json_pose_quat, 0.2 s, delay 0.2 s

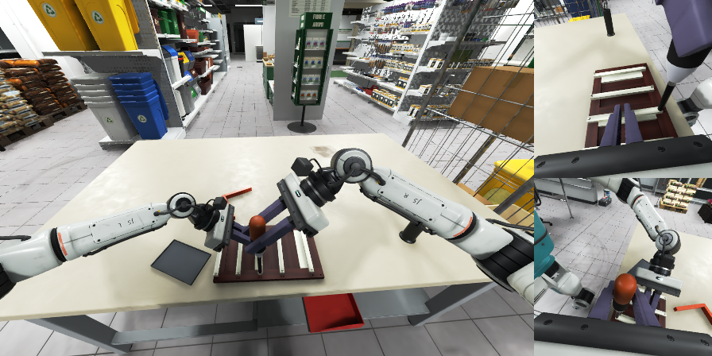R 388 14 185, -13 75 -65, 99 17 0, 36. L 472 -6 38, -3 -74 -67, -100 3 0, 8. Base. Head -4 38. Camera 155 -6 539, 79 -6 -61, -7 -100 0
{"right": {"position": [0.388, 0.014, 0.185], "rotation": [0.321, -0.585, -0.694, -0.269], "gripper": 0.036}, "left": {"position": [0.472, -0.006, 0.038], "rotation": [0.294, 0.635, -0.656, 0.283], "gripper": 0.008}, "base": [0.000, 0.000, 0.000], "head": [-0.071, 0.662]}

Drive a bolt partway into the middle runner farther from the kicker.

{"right": {"position": [0.388, 0.014, 0.192], "rotation": [0.319, -0.585, -0.695, -0.269], "gripper": 0.026}, "left": {"position": [0.472, -0.006, 0.035], "rotation": [0.294, 0.635, -0.656, 0.282], "gripper": 0.009}}
